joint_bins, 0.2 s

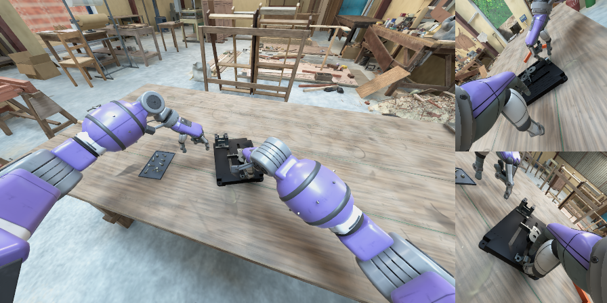R joints 75 15 -60 101 23 -80 40, 525 57 64, 3 -1 -100, 91 41 2, 11, tips 15 28 124, 15 66 125, 6 44 74, -10 40 66. L joints 73 53 -38 82 92 -72 -53, 551 275 91, 3 -2 -100, -42 91 -3, 51, tips 15 -2 125, 15 -91 125, 7 -44 75, -10 -40 66. Torso joints 387. Base. Head 18 45. Camera 177 25 509, 67 21 -71, 30 -95 0

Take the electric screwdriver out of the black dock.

133 127 132 133 132 119 127 31 128 128 128 128 128 128 128 128 128 128 128 128 128 128 128 128 128 128 128 134 128 128 128 128 128 128 128 128 128 128 128 128 128 128 128 128 128 128
